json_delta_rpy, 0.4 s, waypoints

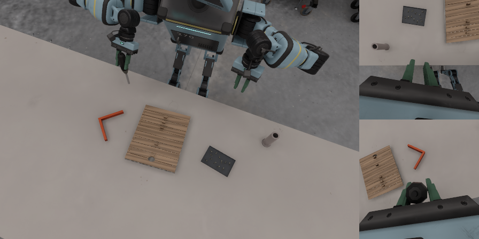R 439 -272 1000, 54 -10 -84, -18 -98 0, 35. L 434 270 1057, 24 2 -97, -32 -94 -9, 24. Base. Camera 1010 138 1811, -42 -8 -90, -28 96 5

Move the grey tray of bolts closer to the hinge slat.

{"right": {"position": {"x": -0.4, "y": 0.1, "z": 1.0}, "grip": 0.00}, "left": {"position": {"x": 4.5, "y": 0.8, "z": -5.0}, "rotation": {"roll": -0.3, "pitch": 0.4, "yaw": 2.0}, "grip": 0.24}, "base": {"forward": 0.1, "left": 0.2, "turn_left": 0.0}}
